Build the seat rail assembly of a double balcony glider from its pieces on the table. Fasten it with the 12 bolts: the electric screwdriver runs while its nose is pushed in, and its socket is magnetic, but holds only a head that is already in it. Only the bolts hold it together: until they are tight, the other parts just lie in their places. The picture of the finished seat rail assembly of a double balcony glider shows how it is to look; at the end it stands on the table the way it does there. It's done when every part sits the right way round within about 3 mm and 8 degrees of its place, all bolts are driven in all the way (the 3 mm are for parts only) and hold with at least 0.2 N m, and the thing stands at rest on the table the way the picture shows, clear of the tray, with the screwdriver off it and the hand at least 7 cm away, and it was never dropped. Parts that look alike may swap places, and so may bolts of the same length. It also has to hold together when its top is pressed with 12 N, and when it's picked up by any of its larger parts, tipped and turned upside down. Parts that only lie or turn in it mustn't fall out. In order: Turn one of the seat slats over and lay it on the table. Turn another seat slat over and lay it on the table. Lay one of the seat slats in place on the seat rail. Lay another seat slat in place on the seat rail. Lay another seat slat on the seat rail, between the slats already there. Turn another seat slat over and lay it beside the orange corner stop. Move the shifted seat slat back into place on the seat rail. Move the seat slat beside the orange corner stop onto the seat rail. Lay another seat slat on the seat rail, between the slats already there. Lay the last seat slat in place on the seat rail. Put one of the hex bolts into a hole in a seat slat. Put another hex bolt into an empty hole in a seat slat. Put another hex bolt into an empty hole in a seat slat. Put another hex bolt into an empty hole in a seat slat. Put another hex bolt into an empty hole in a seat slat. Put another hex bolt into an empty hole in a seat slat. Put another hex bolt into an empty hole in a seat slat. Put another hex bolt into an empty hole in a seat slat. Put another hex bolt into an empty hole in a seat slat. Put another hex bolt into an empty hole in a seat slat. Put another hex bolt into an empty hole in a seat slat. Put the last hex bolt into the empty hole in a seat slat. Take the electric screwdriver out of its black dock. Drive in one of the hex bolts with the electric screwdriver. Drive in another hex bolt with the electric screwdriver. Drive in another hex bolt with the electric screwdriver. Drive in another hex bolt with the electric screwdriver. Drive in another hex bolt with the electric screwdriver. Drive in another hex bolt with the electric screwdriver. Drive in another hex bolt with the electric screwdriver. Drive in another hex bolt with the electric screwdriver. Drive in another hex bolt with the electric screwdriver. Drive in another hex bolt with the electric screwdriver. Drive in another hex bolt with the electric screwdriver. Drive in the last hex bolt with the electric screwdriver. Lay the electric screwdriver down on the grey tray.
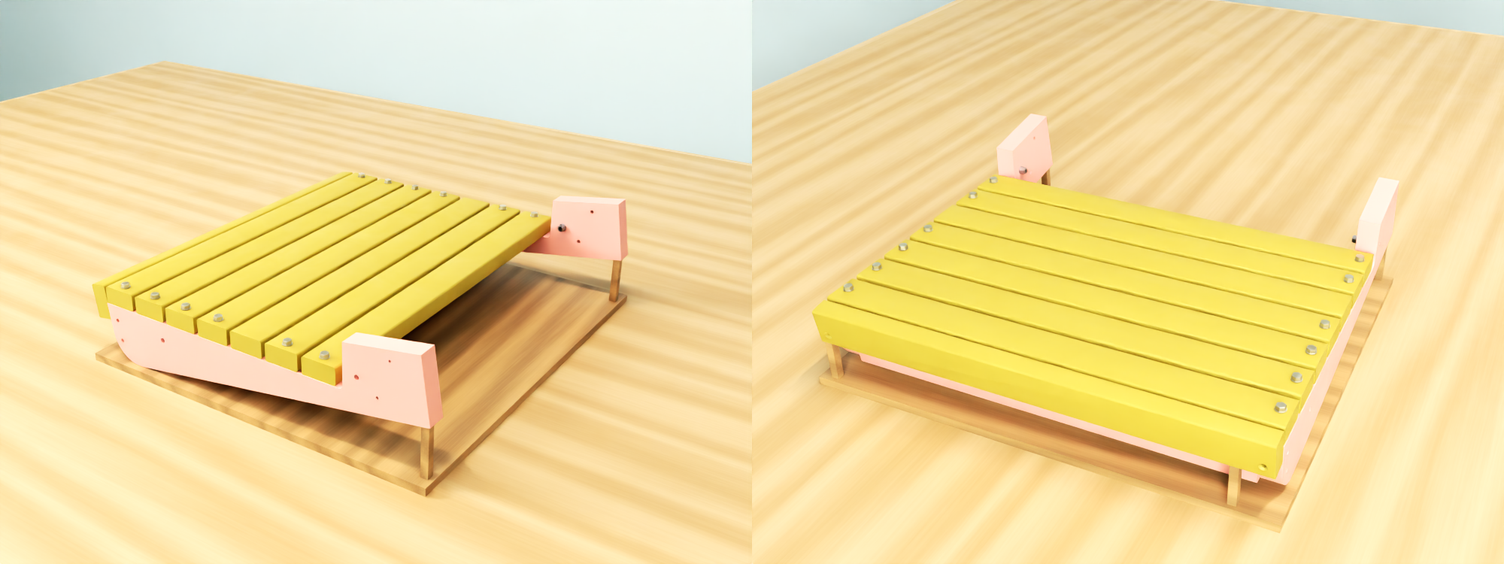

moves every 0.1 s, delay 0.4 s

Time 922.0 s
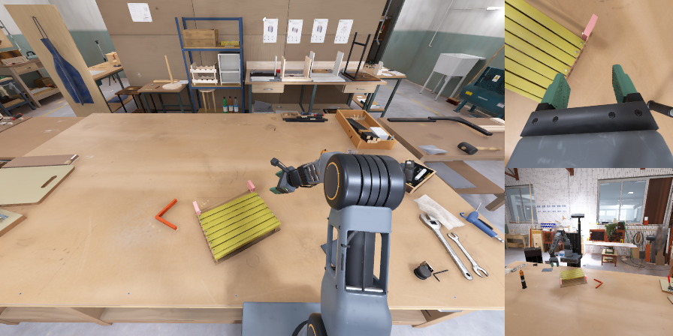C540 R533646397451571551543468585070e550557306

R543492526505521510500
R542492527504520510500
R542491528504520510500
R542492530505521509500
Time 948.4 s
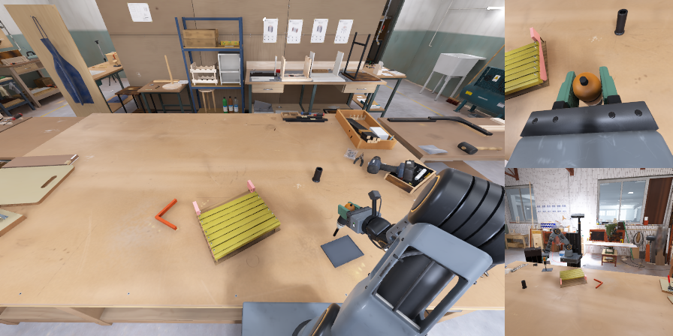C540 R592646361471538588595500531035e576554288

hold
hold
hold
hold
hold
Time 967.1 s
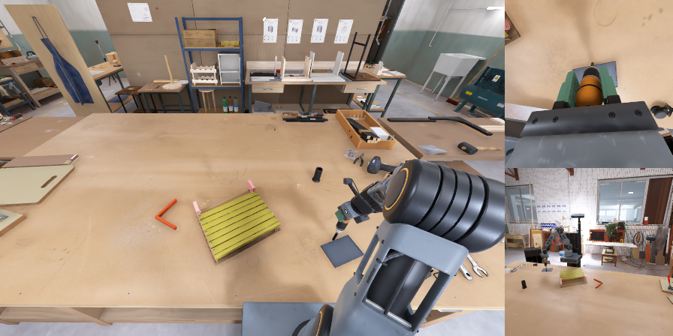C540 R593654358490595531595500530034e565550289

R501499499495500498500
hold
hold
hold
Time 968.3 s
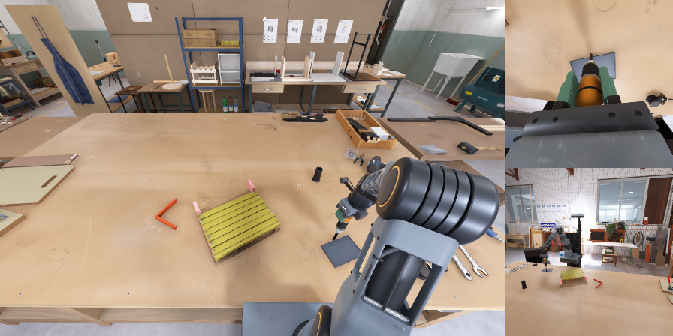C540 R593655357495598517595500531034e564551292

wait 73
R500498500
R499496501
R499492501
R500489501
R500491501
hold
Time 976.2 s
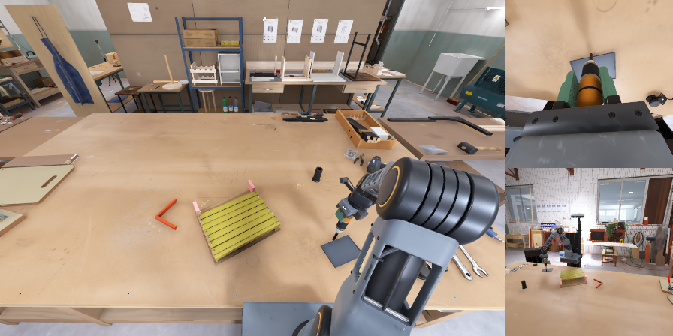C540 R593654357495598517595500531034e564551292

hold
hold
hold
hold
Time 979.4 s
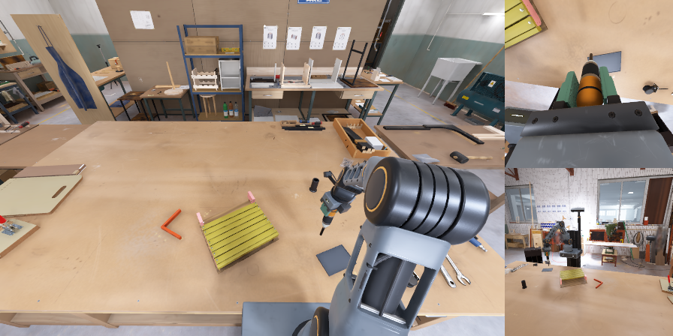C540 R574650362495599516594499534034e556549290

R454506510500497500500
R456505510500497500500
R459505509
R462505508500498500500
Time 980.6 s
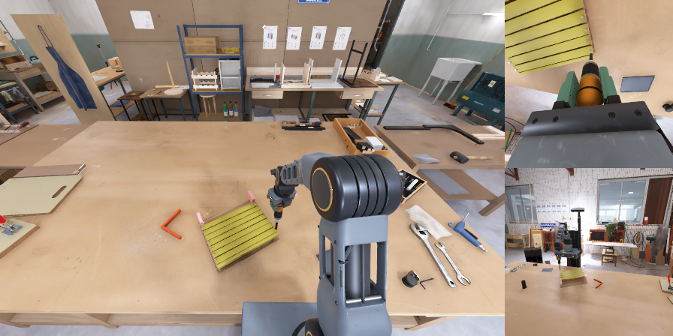C540 R530656371493599516591499542034e541552299

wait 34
R499499500
R496500500500499500500
R495500500
R495500499500499500500
R495500499500498500500
R495500500
R495501500499499500500
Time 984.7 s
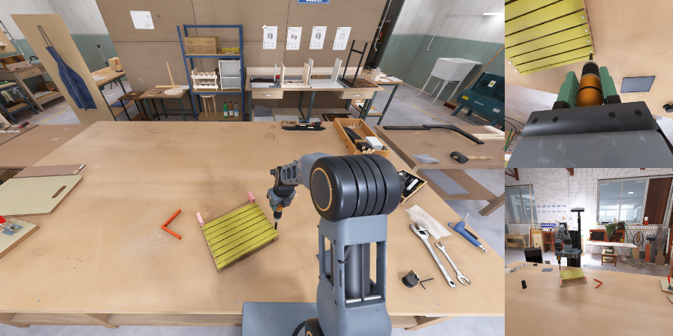C540 R529656371493599516590499543034e541553299

R495502500
R496503500500499500500
R498504500
R500504499
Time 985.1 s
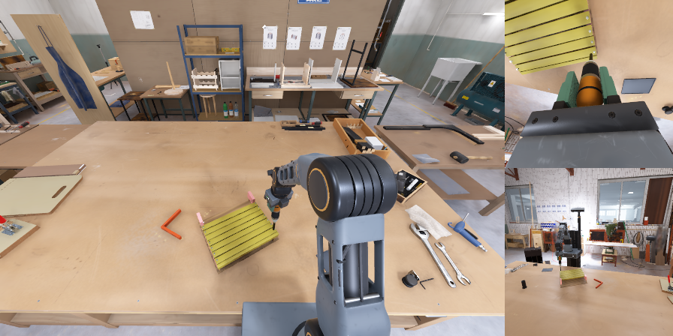C540 R527657371493599516589499545034e540553300

R500504499
R500503500
R500502500
hold
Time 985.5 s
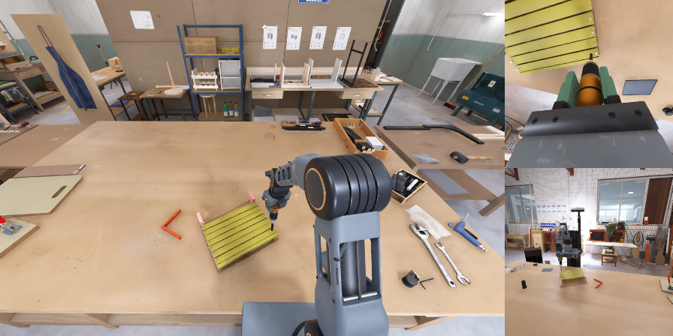C540 R525659371493599515589499546034e539554301

R501499499
hold
R500500500
hold
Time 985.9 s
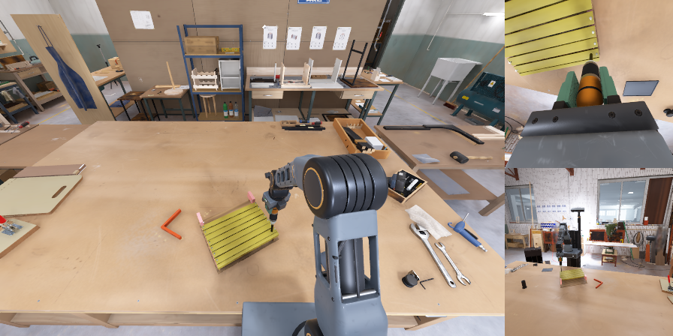C540 R525661371493599515589500546034e539554302

R500500500
hold
R500500500
hold
R500499500
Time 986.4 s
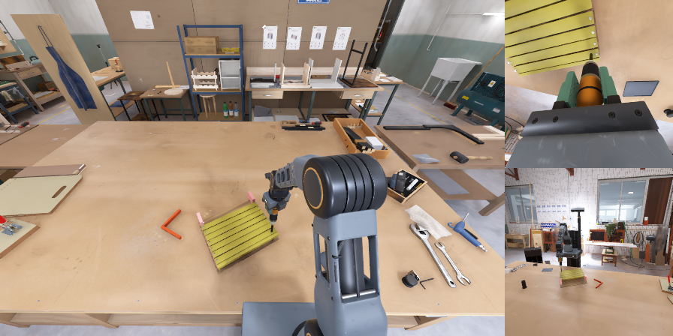C540 R525661371493599515589500546034e539555302

hold
hold
hold
hold
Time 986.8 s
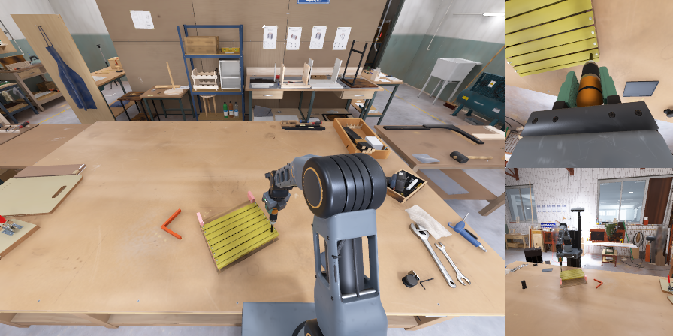C540 R525661371493599515589500546034e539555302

hold
hold
hold
hold
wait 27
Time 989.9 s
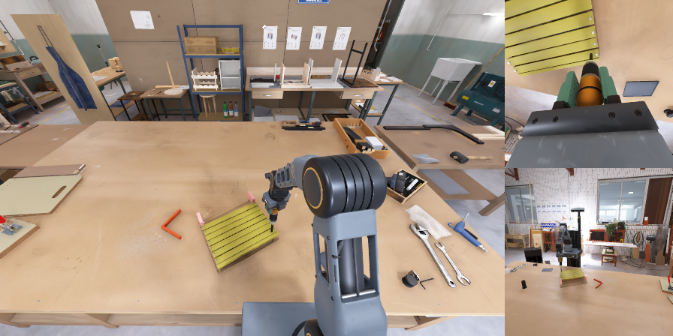C540 R525661371493599515589500546034e539555302

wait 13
R500498500
R501493499
R502488499
R505490501500501500500
R507494504500502500500
R508497505500502500500
R508499505500502500500
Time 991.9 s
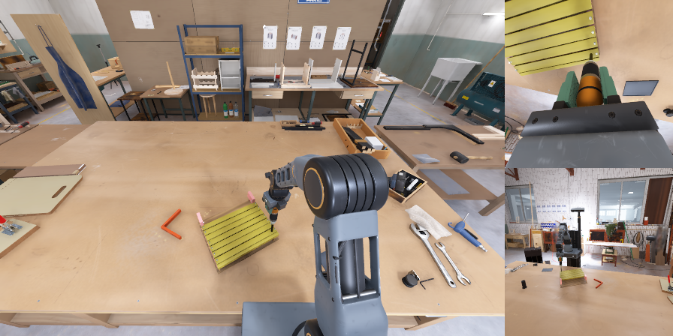C540 R526659371493599515589500546034e539554302

R506500503500502500500
R502501501
R500501500
R500501500
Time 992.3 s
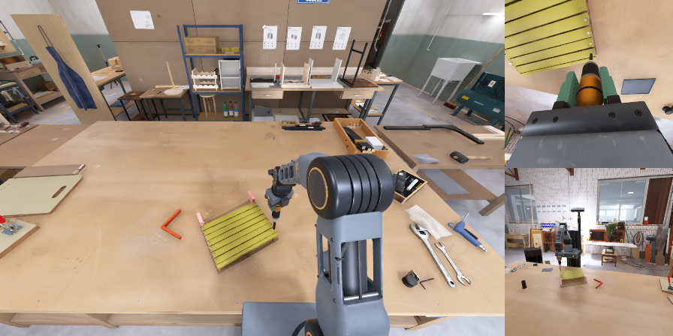C540 R529657373493599515590500543034e540554301

R500501500
R500501500
R500502499
R500503499
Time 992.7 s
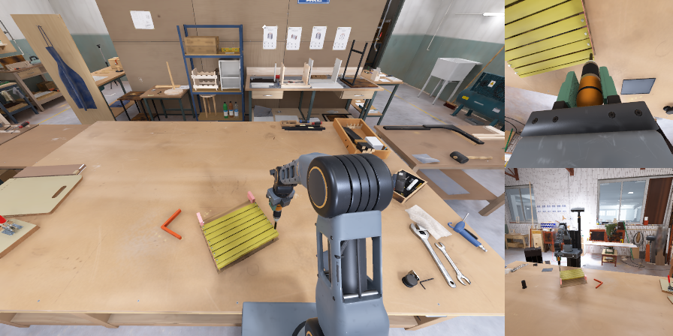C540 R530658374493599515591500542034e540554302

R500505500
R500505500
hold
R500503500
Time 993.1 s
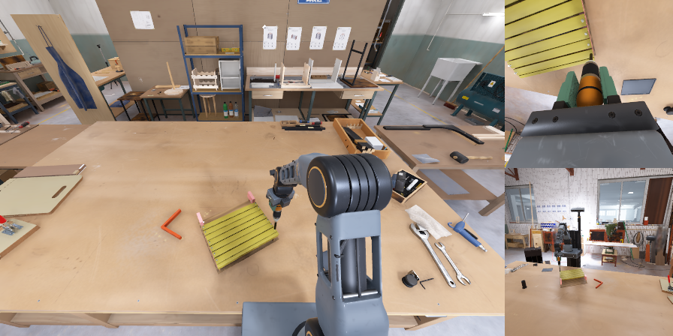C540 R529659374493599516591500542034e540554302

R500501500
R501499500
R501500499
hold
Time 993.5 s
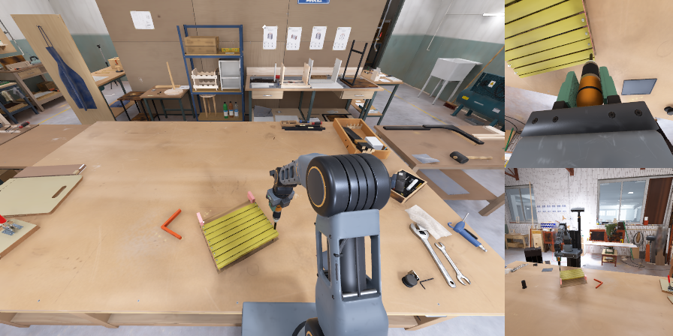C540 R529659374493599515591501542034e540555303

hold
hold
hold
hold
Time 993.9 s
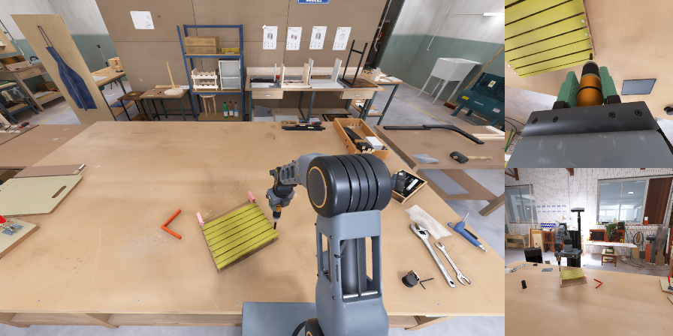C540 R529659374493599516591500542034e540554302

hold
hold
hold
hold
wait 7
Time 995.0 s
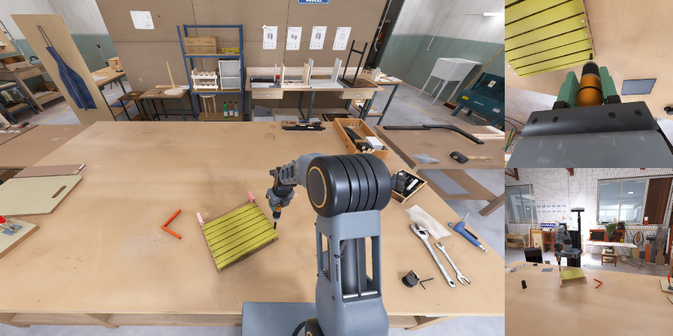C540 R529659374493599515591500542034e540554302

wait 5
R501502500
R501503500
R501505500
R500505500
hold
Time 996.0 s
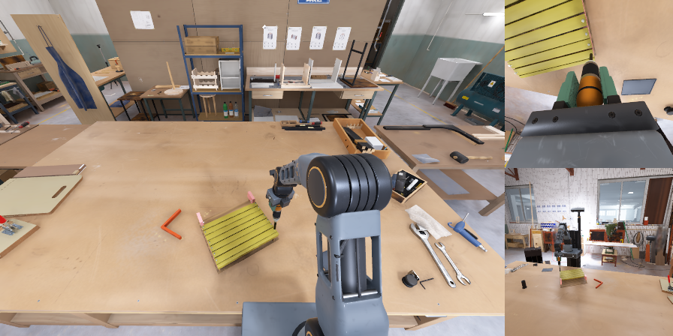C540 R529659374493599515591500542034e540554302

hold
R501500499
R501499499
R501499499
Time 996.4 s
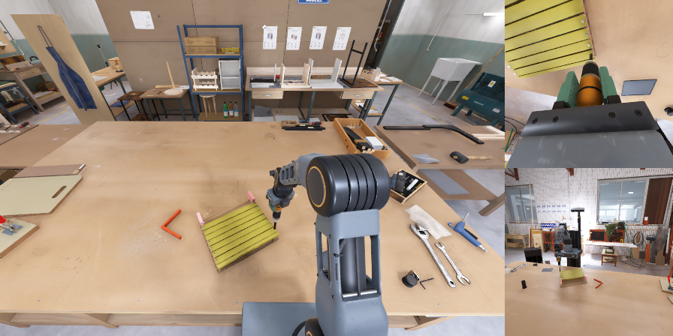C540 R529660374493599516591500542034e540555303

hold
hold
hold
hold
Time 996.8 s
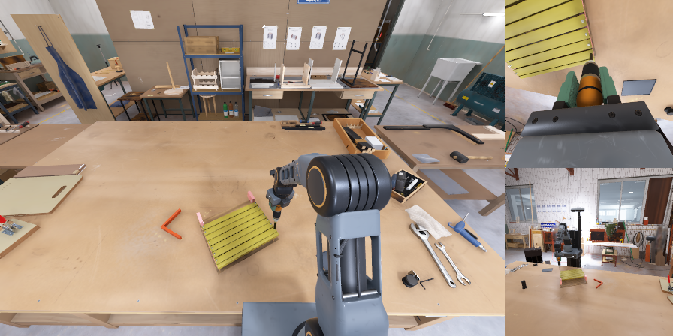C540 R529659374493598516591500542034e540554302

hold
hold
hold
hold
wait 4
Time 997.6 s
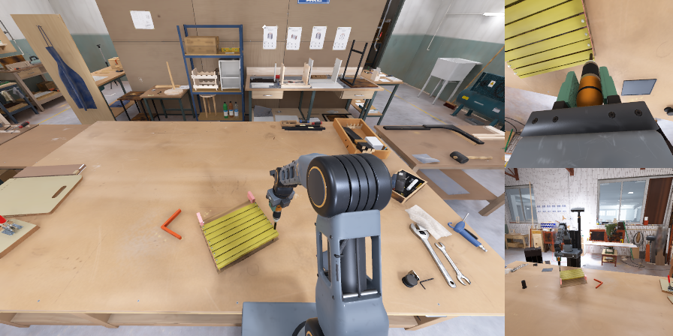C540 R529659374493598516591500542034e540554302

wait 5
R500500500
R500501500
R500502500
R500503500
R500503500
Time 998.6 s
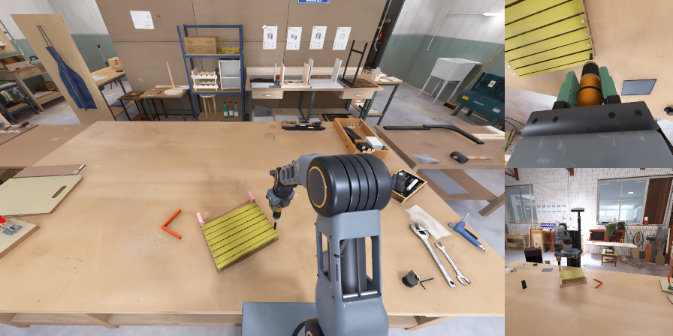C540 R529659374493599516591500542034e540554302

hold
hold
R500503499
hold
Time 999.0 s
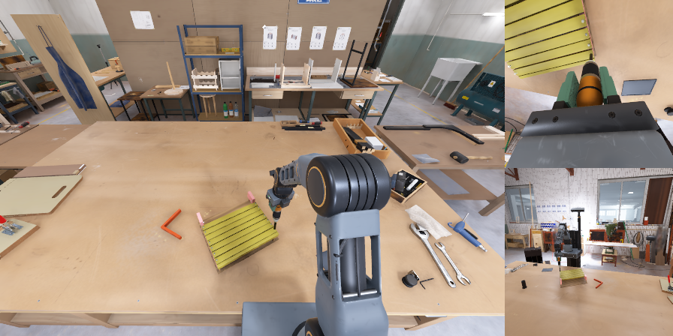C540 R529660374493599516591500542034e540555303

hold
R500503500
hold
hold
hold
